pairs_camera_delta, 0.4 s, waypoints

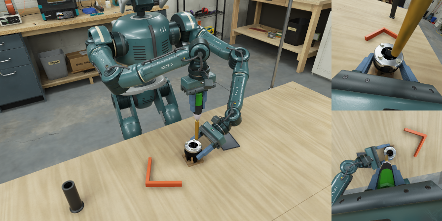R 113 -14 860, 5 83 56, -90 28 -34, 30. L 112 158 963, -77 63 -6, -46 -48 75, 69. Base. Camera 721, -5 -83 -56

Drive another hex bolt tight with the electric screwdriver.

R: position x=+12 y=+6 z=-17 rotation rx=-0.1 ry=+0.2 rz=-0.3 grip=-21 | L: position x=+1 y=+3 z=+1 rotation rx=+0.2 ry=+0.0 rz=-0.4 grip=-14
